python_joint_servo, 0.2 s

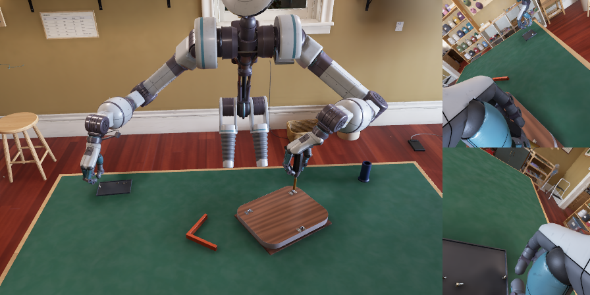R joints -7 42 39 107 47 -62 6, 445 -704 794, 0 0 -100, 94 -35 -1, 1, tips 24 43 133, 27 74 136, 9 55 93. L joints 53 50 -34 119 79 -75 -33, 579 165 915, 4 0 -100, -20 98 -1, 20, tips 28 -39 153, 34 -77 154, 8 -81 155. Torso joints 476. Base. Camera 1793 -144 1795, -85 0 -53, 2 100 -3
right.servo_j([-0.125, 0.728, 0.675, 1.873, 0.815, -1.087, 0.112])
right.gripper.move(0.001)
right.move_thumb(0.024, 0.043, 0.133)
right.move_index(0.027, 0.074, 0.136)
right.move_middle(0.009, 0.055, 0.093)
left.servo_j([0.931, 0.874, -0.587, 2.071, 1.383, -1.309, -0.578])
left.gripper.move(0.020)
left.move_thumb(0.028, -0.039, 0.153)
left.move_index(0.034, -0.077, 0.154)
left.move_middle(0.008, -0.081, 0.155)
torso.move(0.476)
base.move(0.000, 0.000, 0.000)

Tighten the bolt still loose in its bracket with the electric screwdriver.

right.move_thumb(0.024, 0.044, 0.133)
right.move_index(0.026, 0.074, 0.135)
left.servo_j([0.928, 0.874, -0.587, 2.071, 1.382, -1.307, -0.580])
left.gripper.move(0.005)
left.move_thumb(0.024, -0.063, 0.144)
left.move_index(0.032, -0.067, 0.151)
left.move_middle(0.008, -0.066, 0.149)
